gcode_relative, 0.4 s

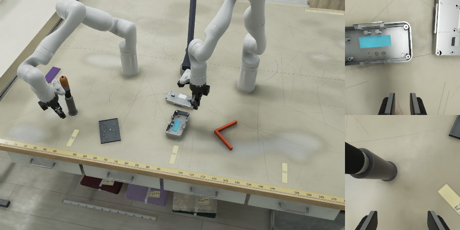R 523 -536 104, -30 4 -95, 65 74 -17, 64. L 372 103 130, 0 0 -100, -98 20 0, 20. Camera 1592 259 1328, -68 -15 -72, -21 98 -1

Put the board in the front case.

T1 G91 G1 X-53.0 Y-72.5 Z-2.8 A1.7 B2.1 C8.5 S64.0
